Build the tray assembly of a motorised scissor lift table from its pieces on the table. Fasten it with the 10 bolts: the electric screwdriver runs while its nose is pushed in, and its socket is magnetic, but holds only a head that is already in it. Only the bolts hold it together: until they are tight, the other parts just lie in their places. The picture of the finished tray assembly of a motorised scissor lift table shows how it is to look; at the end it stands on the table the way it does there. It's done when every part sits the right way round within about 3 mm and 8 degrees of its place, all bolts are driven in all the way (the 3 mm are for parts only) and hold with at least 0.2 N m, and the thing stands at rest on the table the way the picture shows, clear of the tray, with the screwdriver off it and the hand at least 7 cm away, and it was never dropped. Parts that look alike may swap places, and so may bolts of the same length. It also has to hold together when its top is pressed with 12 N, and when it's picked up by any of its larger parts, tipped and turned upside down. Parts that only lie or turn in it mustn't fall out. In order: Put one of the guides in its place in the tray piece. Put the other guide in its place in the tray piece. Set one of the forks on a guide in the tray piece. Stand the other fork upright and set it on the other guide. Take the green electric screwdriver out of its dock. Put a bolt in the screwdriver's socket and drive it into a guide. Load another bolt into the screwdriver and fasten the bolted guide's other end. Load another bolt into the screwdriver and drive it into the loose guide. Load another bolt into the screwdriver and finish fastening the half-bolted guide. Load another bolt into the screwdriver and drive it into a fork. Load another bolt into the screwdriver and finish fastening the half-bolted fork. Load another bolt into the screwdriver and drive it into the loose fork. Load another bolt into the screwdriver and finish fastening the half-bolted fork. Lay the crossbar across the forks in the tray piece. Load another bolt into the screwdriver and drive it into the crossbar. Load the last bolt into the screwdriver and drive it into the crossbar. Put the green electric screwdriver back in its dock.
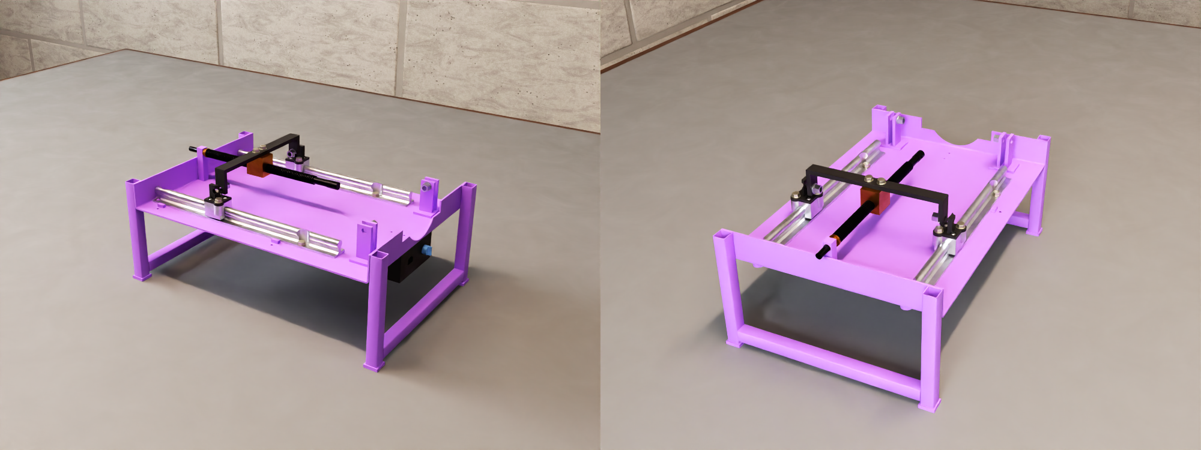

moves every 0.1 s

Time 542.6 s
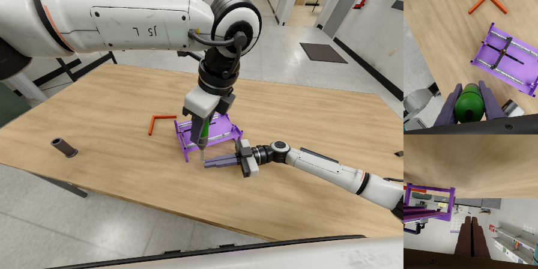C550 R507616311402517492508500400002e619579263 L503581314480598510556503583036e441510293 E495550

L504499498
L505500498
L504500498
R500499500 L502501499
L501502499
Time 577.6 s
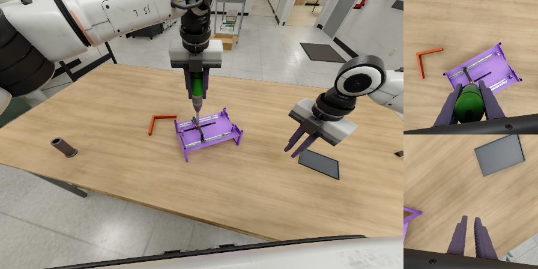C550 R580601313499600500550501414016e634543262 L501575353498598522600503497036e442517295 E495550

L500500499
L499500500
hold
L500499499
hold
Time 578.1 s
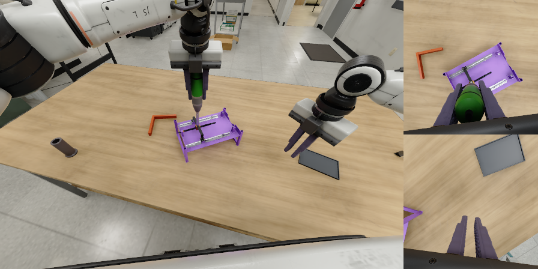C550 R580601313499600500550501414016e634543262 L501576353498598522600502497036e441517295 E495550

L501499499
L502499499
L502499500
L500499501
L500499501
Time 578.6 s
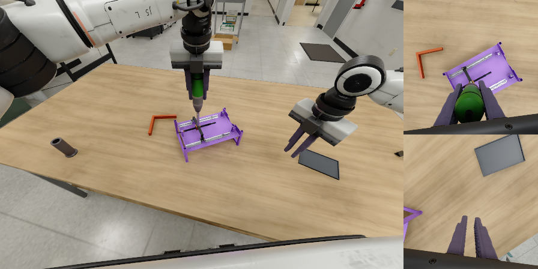C550 R580601313499600500550500414016e634543262 L502576353498598521600503497036e442517295 E495550

L500499501
L499499501
hold
L499500500
L499500499
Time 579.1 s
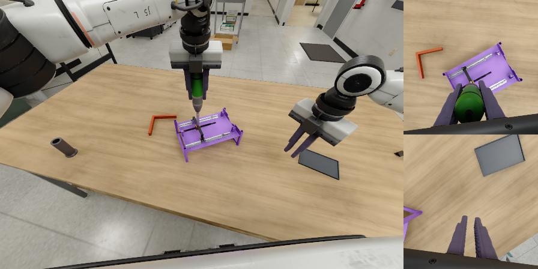C550 R580601313499600500550501414016e634543262 L502576353498598521600502497036e442517295 E495550

L499500498
L500500499
hold
L501500500
L501500500
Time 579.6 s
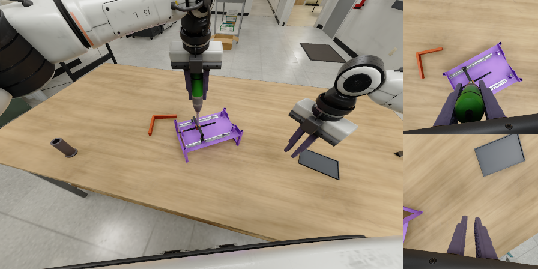C550 R580601313499600500550501414016e634543262 L502576353498598522600502497036e441517295 E495550

L501501501
hold
L500501501
L499501501
L499501500
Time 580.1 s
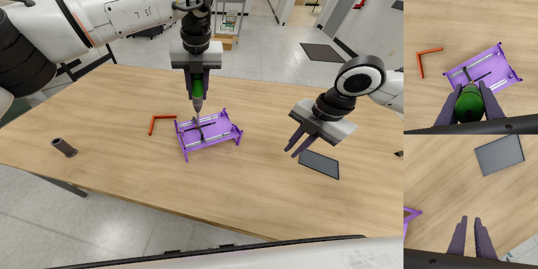C550 R580601313499600500550501414016e634543262 L502576353498598521600502497036e442517295 E495550

hold
L500501499
hold
hold
hold
hold
hold
hold
hold
hold
hold
L500501500
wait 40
L500502500
L500503500
